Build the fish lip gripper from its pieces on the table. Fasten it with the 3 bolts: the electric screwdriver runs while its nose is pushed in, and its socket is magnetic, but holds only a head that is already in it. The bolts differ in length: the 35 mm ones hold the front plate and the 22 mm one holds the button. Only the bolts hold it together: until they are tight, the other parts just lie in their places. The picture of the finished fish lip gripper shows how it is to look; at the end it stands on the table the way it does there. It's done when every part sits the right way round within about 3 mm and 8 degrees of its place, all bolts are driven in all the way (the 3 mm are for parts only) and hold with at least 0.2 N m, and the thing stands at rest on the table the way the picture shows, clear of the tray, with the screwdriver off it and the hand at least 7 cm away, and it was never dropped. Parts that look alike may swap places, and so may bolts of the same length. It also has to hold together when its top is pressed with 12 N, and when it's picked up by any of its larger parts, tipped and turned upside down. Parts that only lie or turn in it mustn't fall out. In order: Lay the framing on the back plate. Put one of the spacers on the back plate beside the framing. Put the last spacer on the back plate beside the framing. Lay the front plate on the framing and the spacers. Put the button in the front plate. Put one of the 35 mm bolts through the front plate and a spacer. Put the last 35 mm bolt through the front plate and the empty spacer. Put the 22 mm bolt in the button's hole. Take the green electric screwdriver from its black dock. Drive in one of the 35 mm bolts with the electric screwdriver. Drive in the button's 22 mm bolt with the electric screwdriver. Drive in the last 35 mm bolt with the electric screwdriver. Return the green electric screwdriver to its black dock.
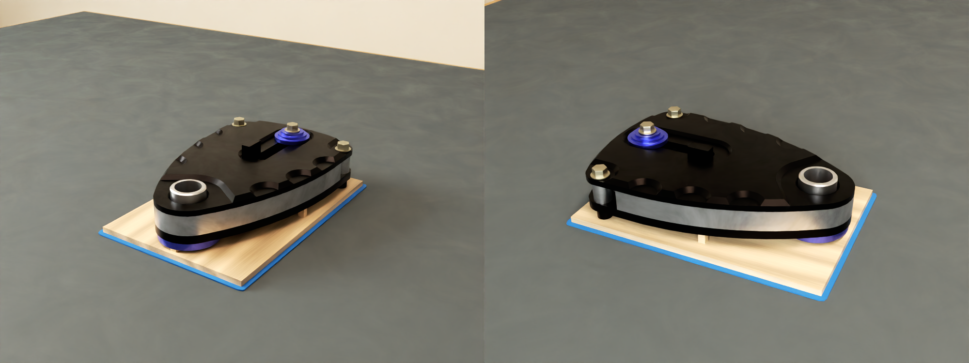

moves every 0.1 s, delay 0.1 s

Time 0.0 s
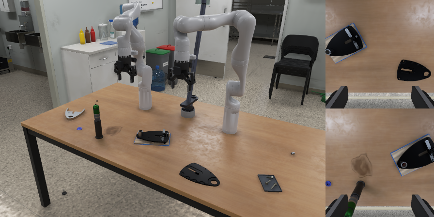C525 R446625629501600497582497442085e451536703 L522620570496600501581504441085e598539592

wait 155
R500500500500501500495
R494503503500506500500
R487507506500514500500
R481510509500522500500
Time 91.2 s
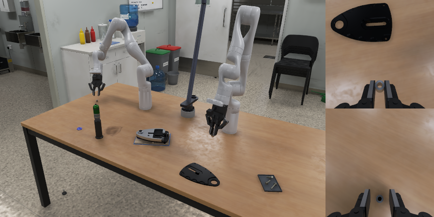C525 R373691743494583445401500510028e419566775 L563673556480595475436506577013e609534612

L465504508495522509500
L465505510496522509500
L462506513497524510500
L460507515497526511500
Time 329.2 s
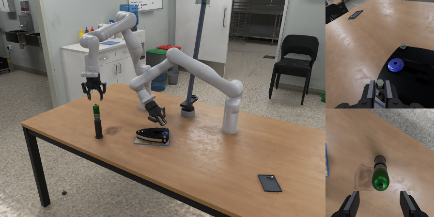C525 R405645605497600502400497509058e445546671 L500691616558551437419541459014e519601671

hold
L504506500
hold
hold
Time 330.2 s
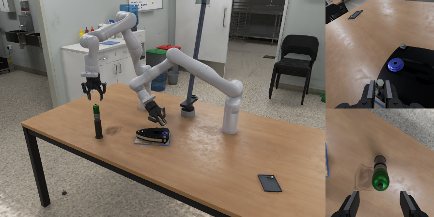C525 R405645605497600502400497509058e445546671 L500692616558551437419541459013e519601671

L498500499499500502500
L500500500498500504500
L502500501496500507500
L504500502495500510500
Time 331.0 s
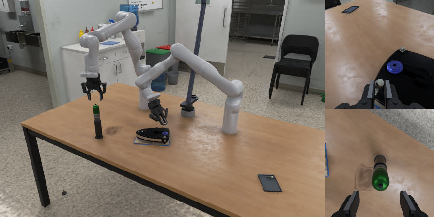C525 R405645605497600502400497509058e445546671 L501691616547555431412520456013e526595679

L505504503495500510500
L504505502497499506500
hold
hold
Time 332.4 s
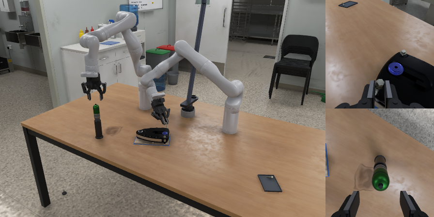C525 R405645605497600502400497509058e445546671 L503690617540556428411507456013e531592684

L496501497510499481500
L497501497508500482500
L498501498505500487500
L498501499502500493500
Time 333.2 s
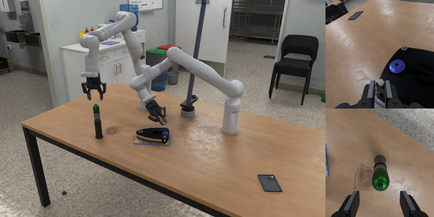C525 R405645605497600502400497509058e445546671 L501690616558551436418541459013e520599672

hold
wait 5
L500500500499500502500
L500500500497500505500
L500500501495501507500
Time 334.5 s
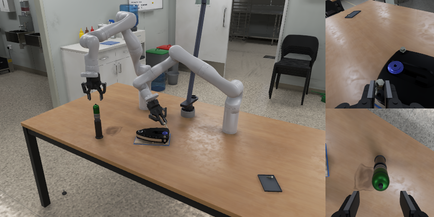C525 R405645605497600502400497509058e445546671 L501690616551552432414529458013e523598677

L500500501
hold
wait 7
L500501500499500501500
L500503499498500503500
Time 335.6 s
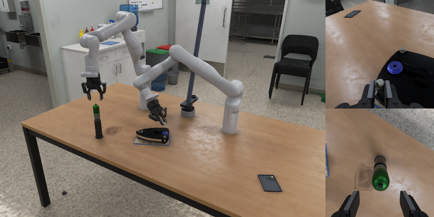C525 R405645605497600502400497509058e445546671 L501690616551552432414528457013e523598677

L500505499497501504500
L500505499
L500504500
L501505500
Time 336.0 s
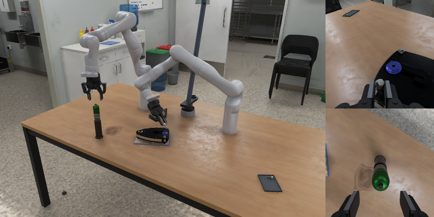C525 R405645605497600502400497509058e445546671 L500691616549552429413523457013e525598679

L501506500
L502506500
L502506500
hold
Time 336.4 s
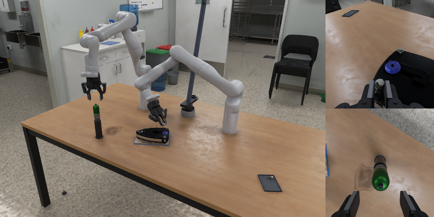C525 R405645605497600502400497509058e445546671 L500692616548551429413523457013e524599679

hold
hold
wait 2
L502502501
L501500501
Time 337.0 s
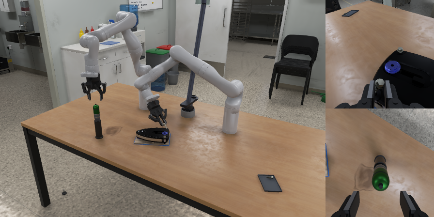C525 R405645605497600502400497509058e445546671 L500692616548551429413523457013e524599679

L500500500
hold
L499499498500499501500
L500499499499500503500
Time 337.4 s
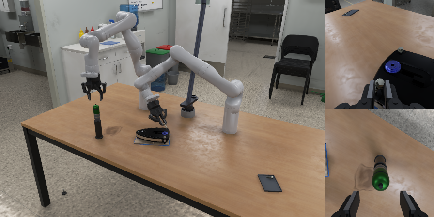C525 R405645605497600502400497509058e445546671 L500692616549552430413523457013e524599679

L501499499497500506500
L502500502495500509500
L504501502494500511500
L505501503494500512500
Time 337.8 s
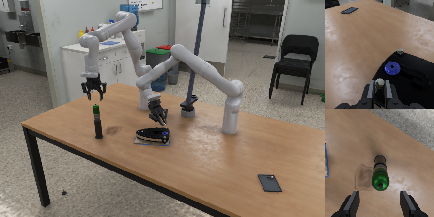C525 R405645605497600502400497509058e445546671 L500691616545553428412514456013e527597682

L505502503494500512500
L505503503494500512500
L505504502495500510500
L504505502497500508500e508499508
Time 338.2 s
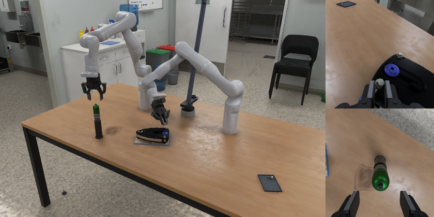C525 R405645605497600502400497509058e445546671 L502691616534553422411493456013e534595690

L503505501499500505500
hold
hold
hold
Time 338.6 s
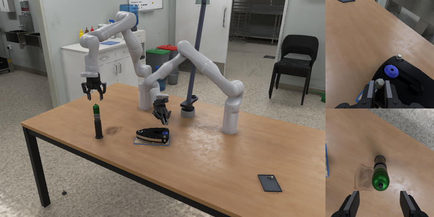C525 R405645605497600502400497509058e445546671 L503691617530553420412484456013e537594692

hold
L501503501
L501500501
L500498501502500497500
L499497500504500493500
L496497498507499488500
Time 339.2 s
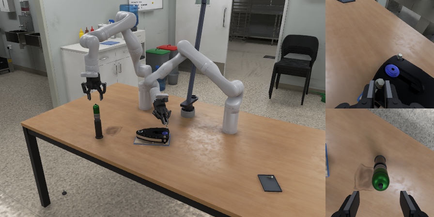C525 R405645605497600502400497509058e445546671 L503690617531553421411488456013e537594692

L495499497510499482500
L495501497510500480500
L497502496508500483500
L498501497505500489500
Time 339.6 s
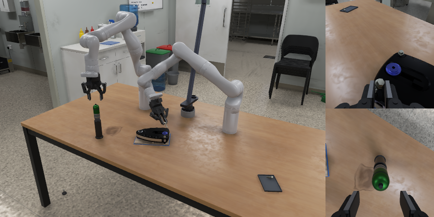C525 R405645605497600502400497509058e445546672 L501690616545554428411515456013e528594682

L499500498502500495500
hold
hold
hold
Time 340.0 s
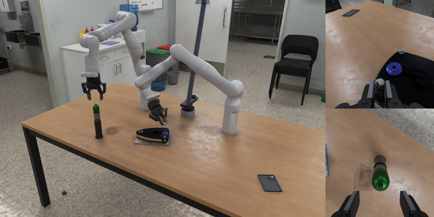C525 R405645605497600502400497509058e445546671 L501690616548552430413523457013e525596678

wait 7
L500501500498500501500
L500504501495501503500
L500506501494502503500
L500505501
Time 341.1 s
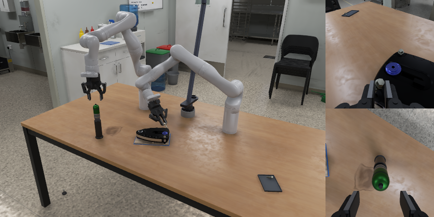C525 R405645605497600502400497509058e445546671 L501692616546551427412519457013e525598680

L500503500
L501504500
hold
L502505500
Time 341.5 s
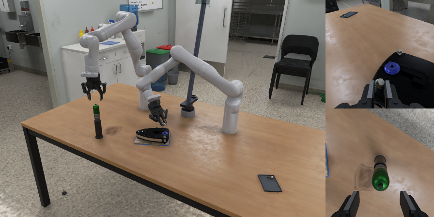C525 R405645605497600502400497509058e445546671 L500692616545549426411517457013e526600682

hold
hold
hold
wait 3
Le496498493
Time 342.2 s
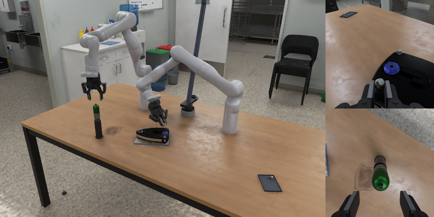C525 R405645605497600502400497509058e445546671 L500692616545549425411517457013e526600682

Le494495488
Le494494486
Le495495487
L502502501
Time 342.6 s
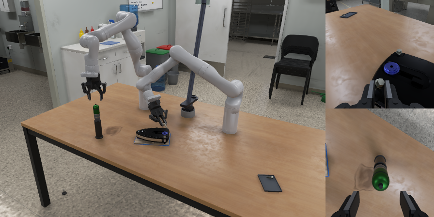C525 R405645605497600502400497509058e445546671 L500692616545549425411516457013e524598679

L501500501
L500499501
L499500500
L498500499499500501500
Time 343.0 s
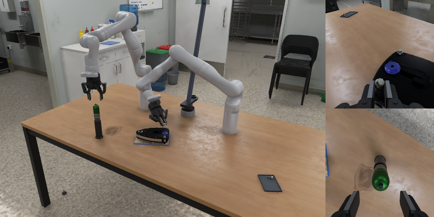C525 R405645605497600502400497509058e445546671 L500692616545549426411517457013e524597677

L499500499499500502500
L501500500497500505500
L502500501496500509500
L504501502494500511500
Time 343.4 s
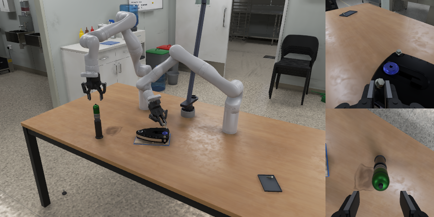C525 R405645605497600502400497509058e445546671 L500692615544550425411513456013e524597678

L504502502494500512500
L505502503494499512500
L506503503495499512500
L506504503495500511500
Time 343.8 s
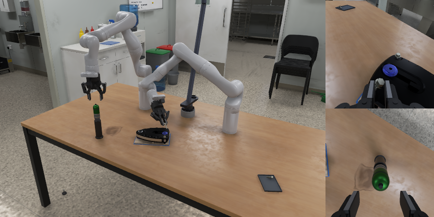C525 R405645605497600502400497509058e445546671 L501692616535549420410493456013e530595685

L504505502496500509500
hold
hold
hold
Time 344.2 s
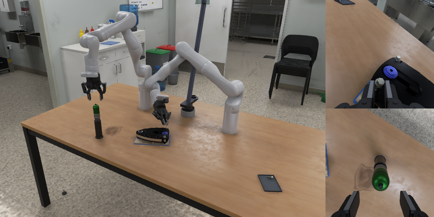C525 R405645605497600502400497509058e445546671 L502692617529548417412479457013e535595690

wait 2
L501502501
L501499501
L500496501502500498500
L498495500504500495500
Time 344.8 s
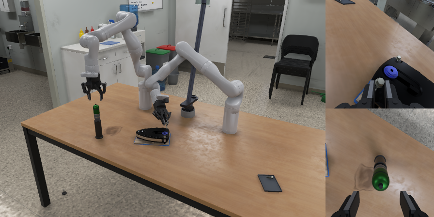C525 R405645605497600502400497509058e445546671 L503691617529549418412480457013e535595690

L496497497507500489500
L496500496510499482500
L496501497510499480500
L497501498508500482500
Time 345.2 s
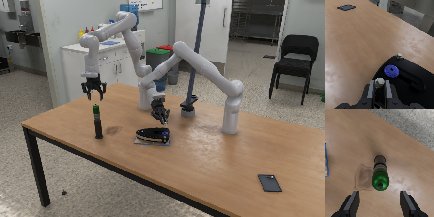C525 R405645605497600502400497509058e445546671 L501690616539551423410502456013e530593683

L498501499504500488500
L499500499501500495500
hold
L500500500
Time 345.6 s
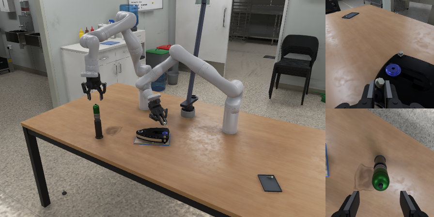C525 R405645605497600502400497509058e445546672 L501691616546549426412517456013e524597677

hold
hold
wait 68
L500492499501499500500
L500478498502498501500
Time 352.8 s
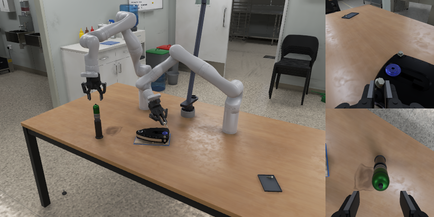C525 R405645605497600502400497509058e445546671 L501691616546549426412517456013e524597677

L497471490506494504500
L495475480512488508500
L495483471515483510500
L494491469516482513500
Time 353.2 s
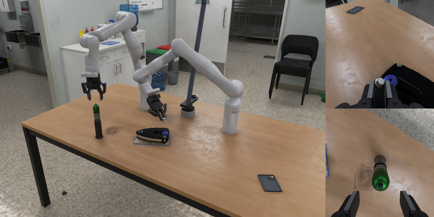C525 R405645605497600502400497509058e445546671 L499680610550561438416516448013e525586668

L494499469516482514500
L493502468515481515500
L493505469514481516500
L493506469513482517500
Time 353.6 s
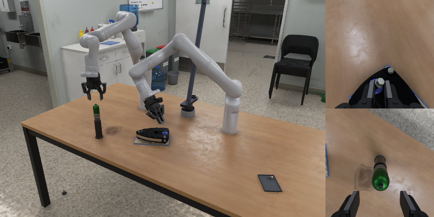C525 R405645605497600502400497509058e445546672 L496679597549581468430514430013e525574645

L493508469512482518500
L492509469511482519500
L492510469509482520500
L491510470508482521500
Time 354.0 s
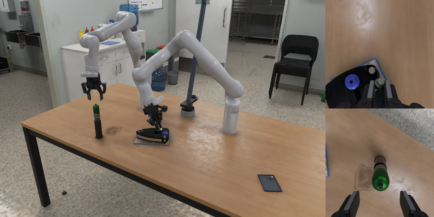C525 R405645605497600502400497509058e445546672 L493683583531595494448511415013e529567626

L491510469507482521500
L492512468505482521500
L492514468504482521500
L492516469502482521500e522491463
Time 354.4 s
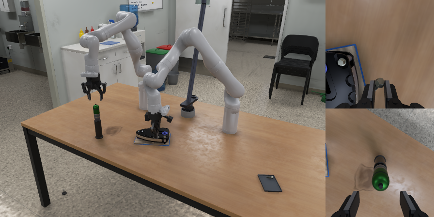C525 R405645605497600502400497509058e445546672 L489687570501600507469507405013e537561610

L492517469501483520500
L493518472500485519500
L495521478499487516500
L497521484499490512500
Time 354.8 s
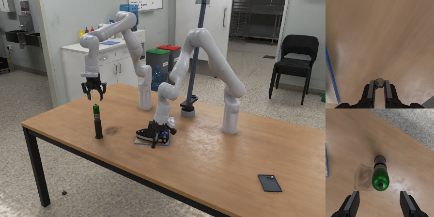C525 R405645605497600502400497509058e445546672 L486695557472596506492503400013e545559595

L499520491499494507500
L500517497
L500514502
L501510502
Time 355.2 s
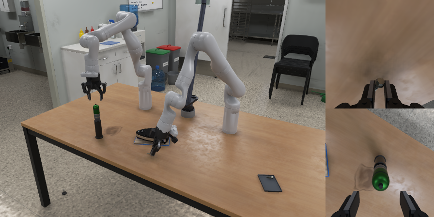C525 R405645605497600502400497509058e445546672 L485702553463593502499502400013e548562584

L501507500
L500506501
L499505501
hold
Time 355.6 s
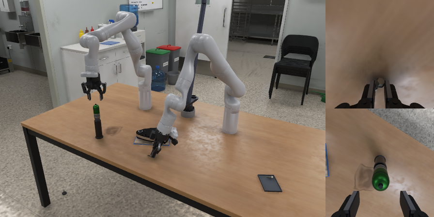C525 R405645605497600502400497509058e445546671 L485705553463593502499502400013e547564582

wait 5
L500503501500500500514
L500503501500500500513
hold
hold
